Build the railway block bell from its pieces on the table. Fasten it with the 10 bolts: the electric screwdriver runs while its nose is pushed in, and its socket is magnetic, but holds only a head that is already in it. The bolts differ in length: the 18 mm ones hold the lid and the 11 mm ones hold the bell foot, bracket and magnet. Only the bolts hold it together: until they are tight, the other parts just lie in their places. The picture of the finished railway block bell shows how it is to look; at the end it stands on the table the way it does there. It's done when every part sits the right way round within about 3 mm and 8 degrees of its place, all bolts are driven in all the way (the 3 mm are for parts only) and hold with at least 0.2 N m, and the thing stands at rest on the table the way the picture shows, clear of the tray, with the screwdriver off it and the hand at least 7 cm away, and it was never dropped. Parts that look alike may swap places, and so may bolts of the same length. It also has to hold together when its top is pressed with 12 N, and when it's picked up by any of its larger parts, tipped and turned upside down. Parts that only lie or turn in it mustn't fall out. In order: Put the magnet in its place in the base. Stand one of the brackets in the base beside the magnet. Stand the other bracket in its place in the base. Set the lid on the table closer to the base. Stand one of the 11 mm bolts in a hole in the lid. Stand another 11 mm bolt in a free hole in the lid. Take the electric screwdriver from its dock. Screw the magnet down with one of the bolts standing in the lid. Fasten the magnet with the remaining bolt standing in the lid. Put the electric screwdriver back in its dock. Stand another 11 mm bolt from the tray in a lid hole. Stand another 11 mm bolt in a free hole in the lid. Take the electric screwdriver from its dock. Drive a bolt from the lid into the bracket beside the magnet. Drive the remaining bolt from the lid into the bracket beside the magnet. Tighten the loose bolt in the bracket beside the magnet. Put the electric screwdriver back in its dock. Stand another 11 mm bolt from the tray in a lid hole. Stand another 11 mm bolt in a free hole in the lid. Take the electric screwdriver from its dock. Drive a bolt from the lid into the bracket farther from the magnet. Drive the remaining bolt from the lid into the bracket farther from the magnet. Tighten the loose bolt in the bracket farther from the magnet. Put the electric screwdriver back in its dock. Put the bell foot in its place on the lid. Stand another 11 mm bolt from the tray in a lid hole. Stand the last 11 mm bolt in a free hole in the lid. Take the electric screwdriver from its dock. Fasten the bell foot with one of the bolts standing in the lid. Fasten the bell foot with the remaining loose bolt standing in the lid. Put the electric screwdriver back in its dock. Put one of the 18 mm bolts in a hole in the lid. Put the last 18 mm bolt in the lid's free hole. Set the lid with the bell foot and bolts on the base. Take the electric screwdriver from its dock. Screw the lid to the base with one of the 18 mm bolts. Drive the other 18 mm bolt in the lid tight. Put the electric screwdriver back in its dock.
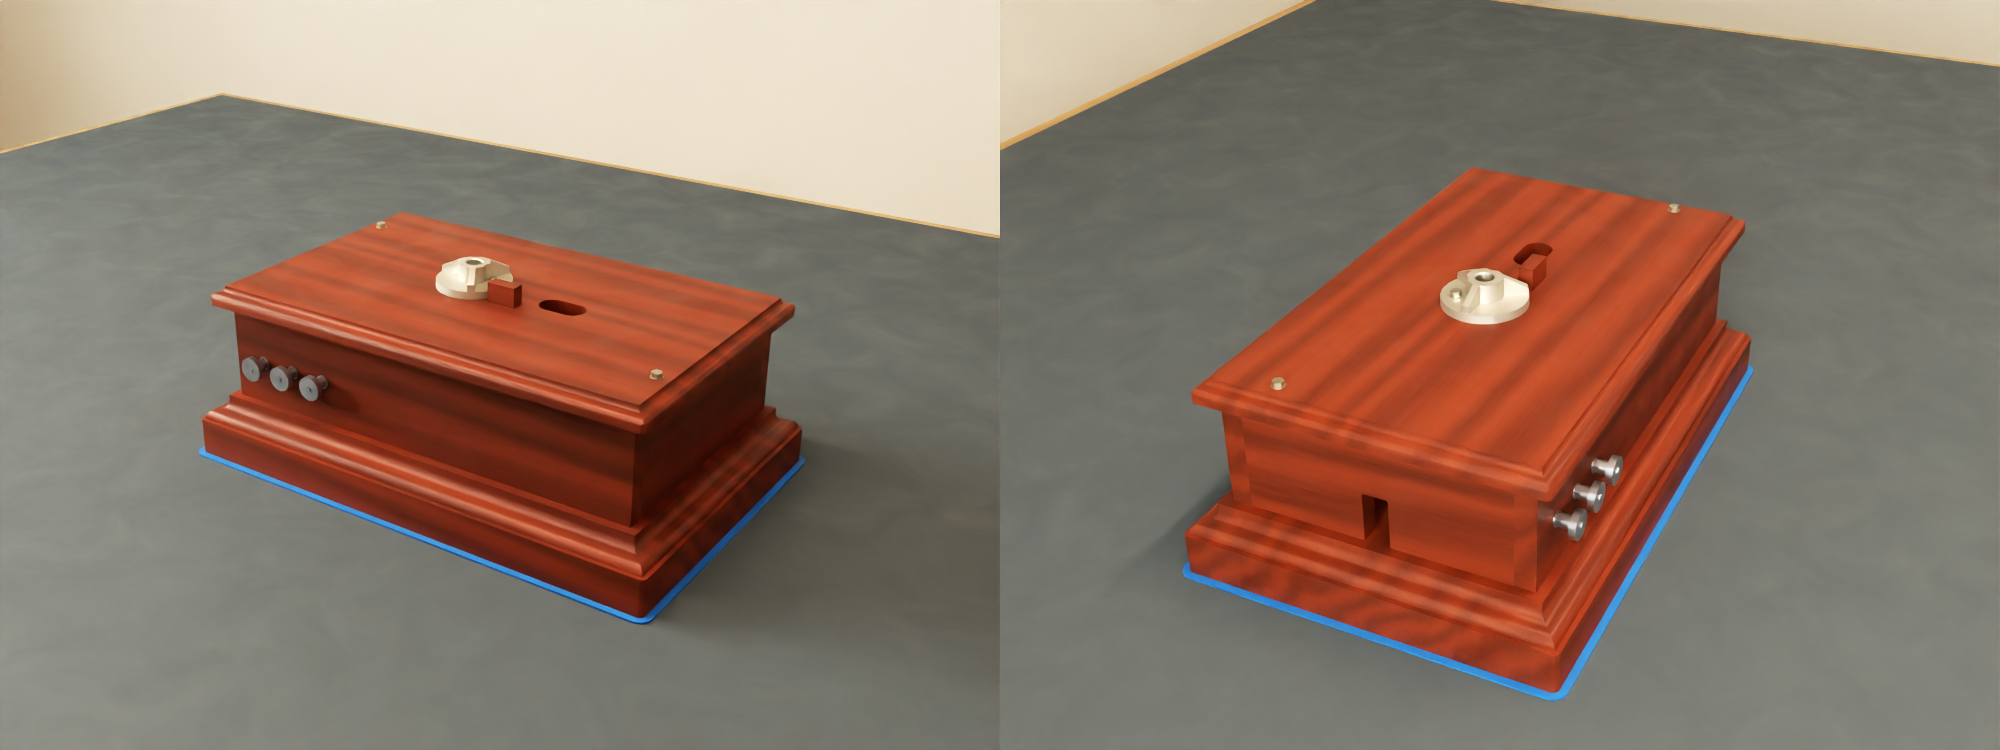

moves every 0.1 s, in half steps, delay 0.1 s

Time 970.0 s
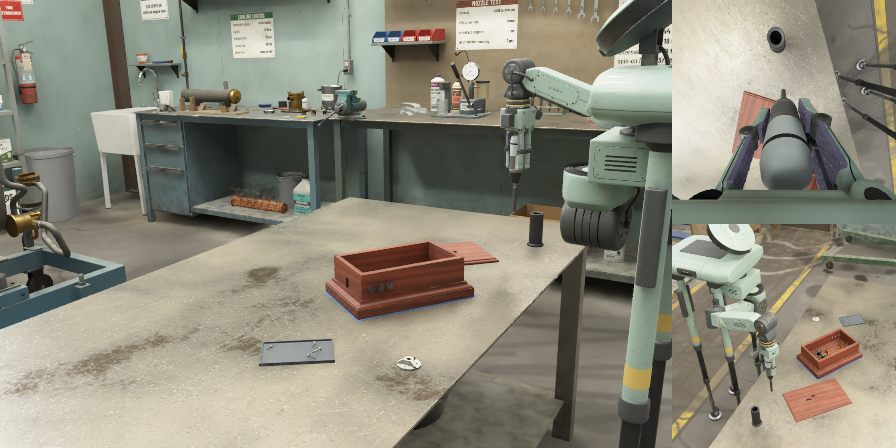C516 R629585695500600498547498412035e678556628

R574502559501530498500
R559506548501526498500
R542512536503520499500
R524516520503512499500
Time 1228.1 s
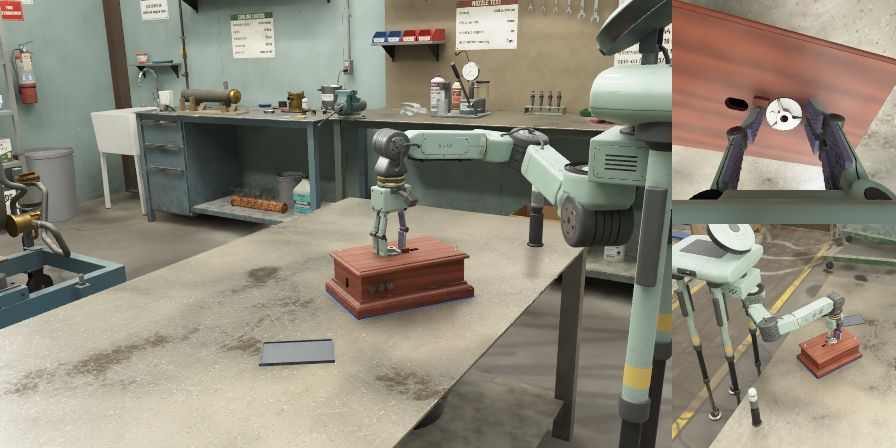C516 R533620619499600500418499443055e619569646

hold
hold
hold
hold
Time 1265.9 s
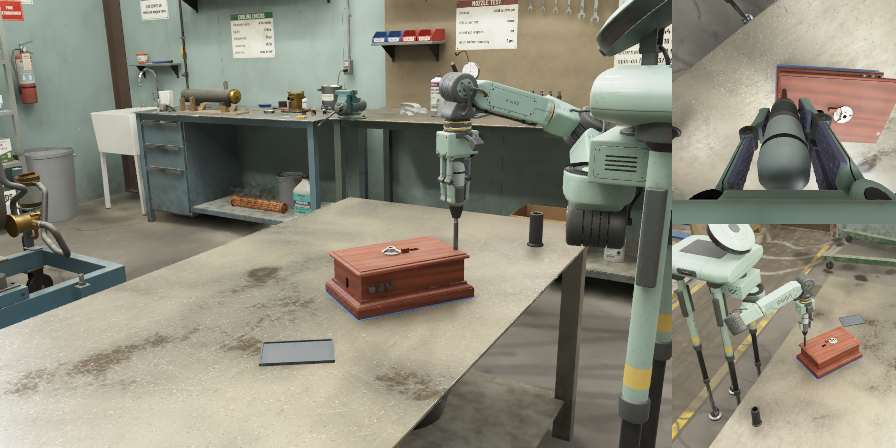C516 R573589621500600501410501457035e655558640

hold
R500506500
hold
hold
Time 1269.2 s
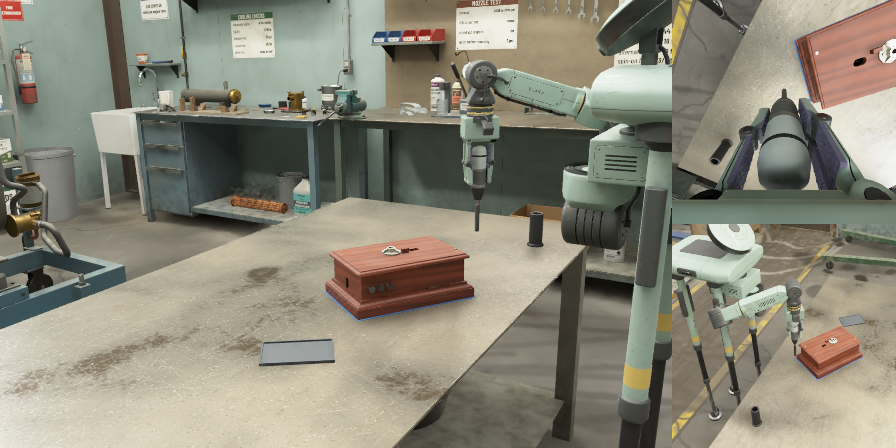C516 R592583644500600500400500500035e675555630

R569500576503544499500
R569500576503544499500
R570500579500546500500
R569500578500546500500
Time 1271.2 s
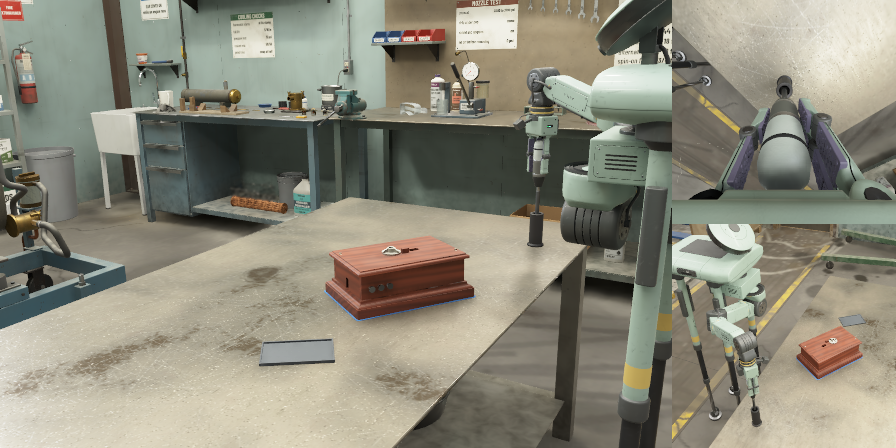C516 R649593710501600499473501596035e678559630

R498568499
R500562500
R500554500
R501536498
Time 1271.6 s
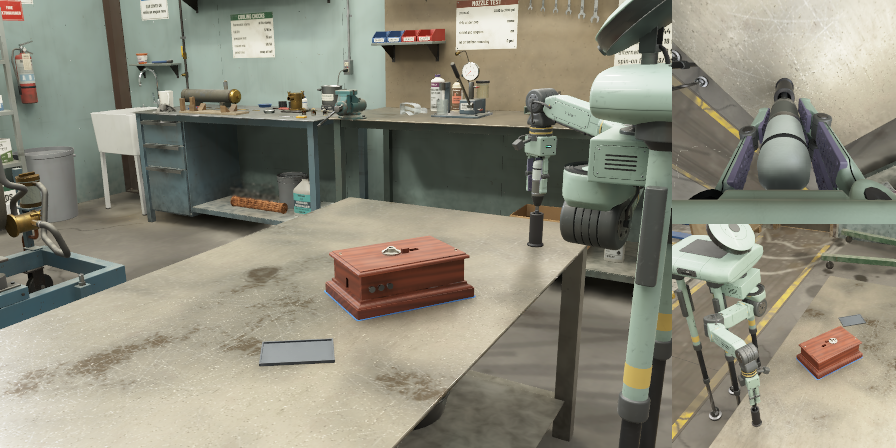C516 R649608710501600499473501596035e683566630

R499522497
R500510500
R500504500
hold
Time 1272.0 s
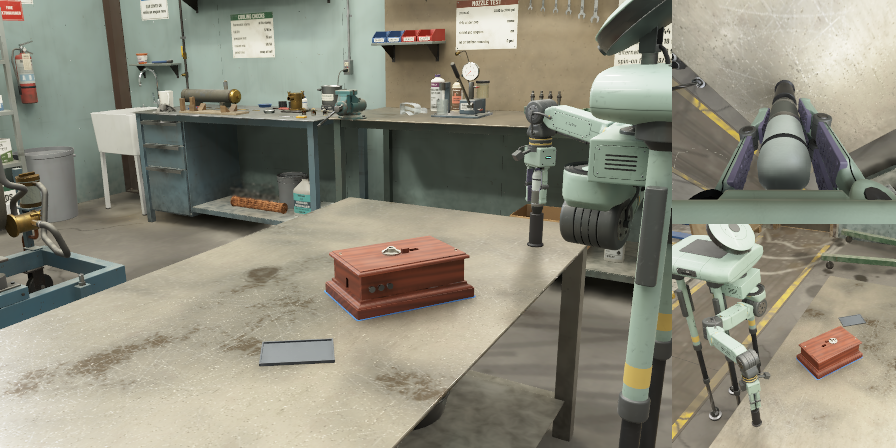C516 R649614710500600499473501596035e684570629

hold
R500498500
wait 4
R500500500502500501522
hold
R500500500500500500500
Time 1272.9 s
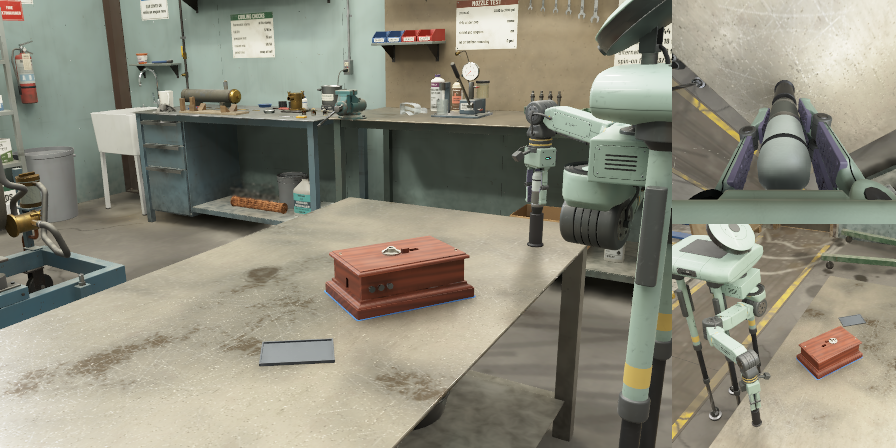C516 R649614710500600499473501596036e685570629

hold
hold
hold
hold
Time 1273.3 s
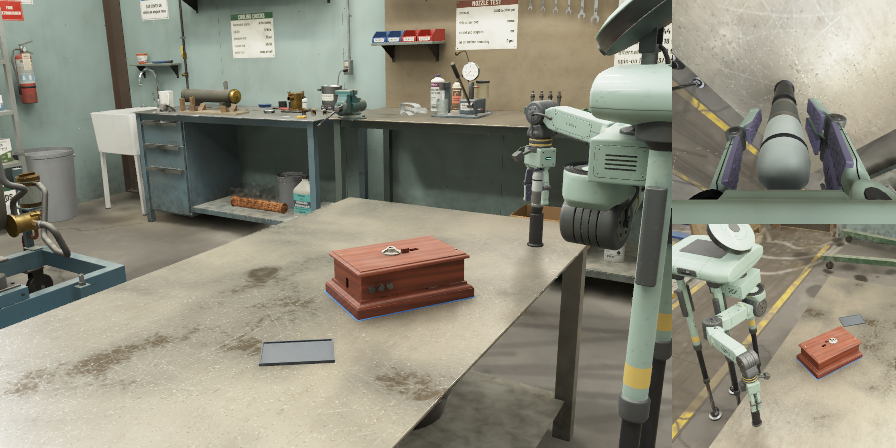C516 R649614710500600499473501596058e685570629

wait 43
R500496500
R500488500
R500474500
R498456499
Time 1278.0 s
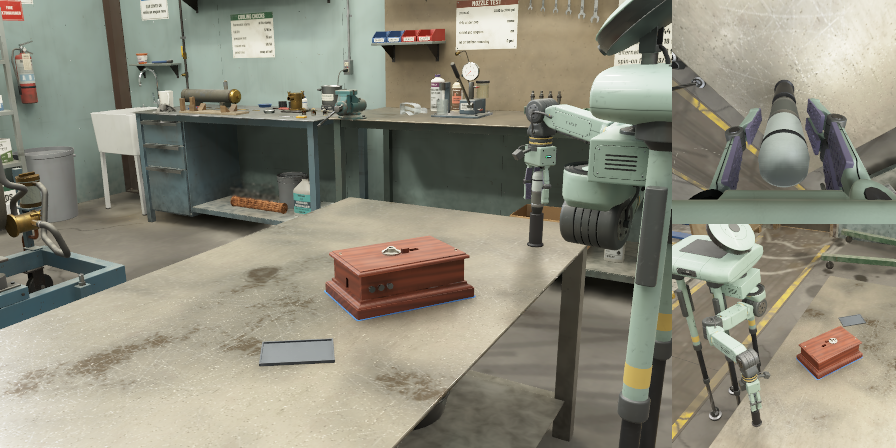C516 R649613710500600499473501596058e684569629

R498442499
R500434500
R500428500
R500428500
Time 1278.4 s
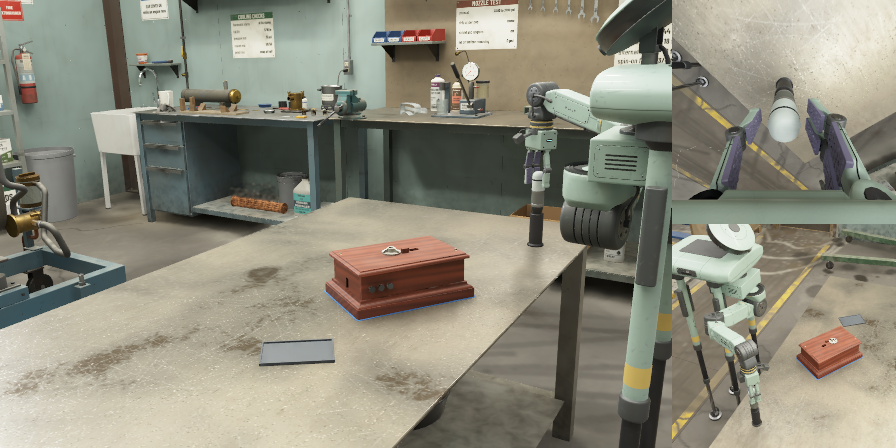C516 R648600710500600499473501596058e682564629

R500432500
R500436500
R500446500
R500464500
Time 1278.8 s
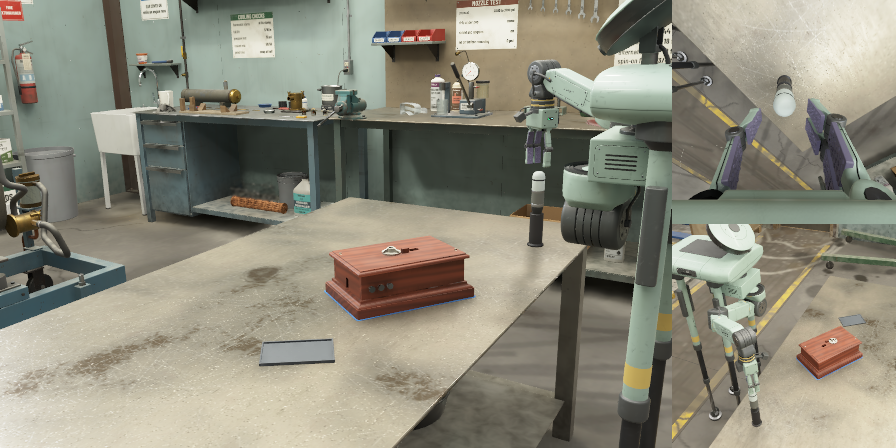C516 R648585710500600499473501596058e676556630

R500482500
R500492500
hold
hold
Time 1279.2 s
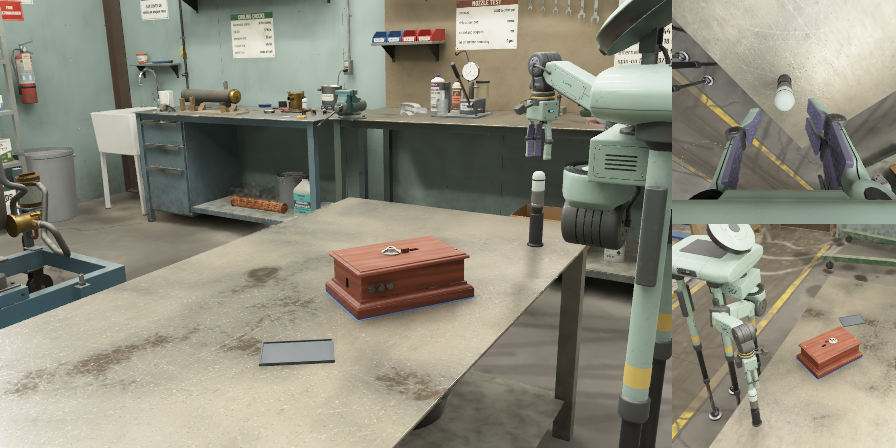C516 R648581710500600499473501596058e674554630

hold
hold
hold
hold
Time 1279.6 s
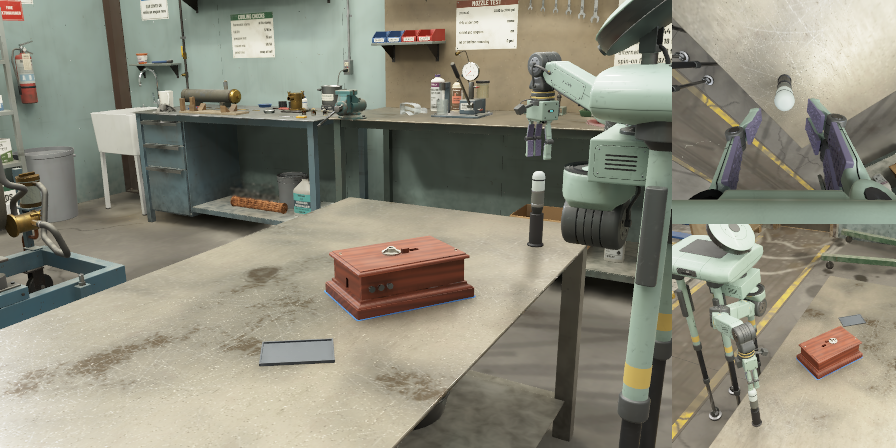C516 R648581710500600499473501596058e674554630

hold
hold
hold
hold
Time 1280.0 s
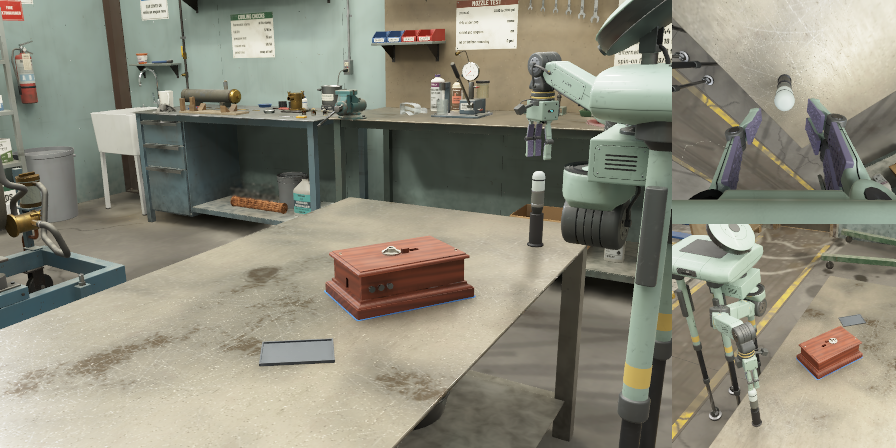C516 R648581710500600499473501596058e674554630

done
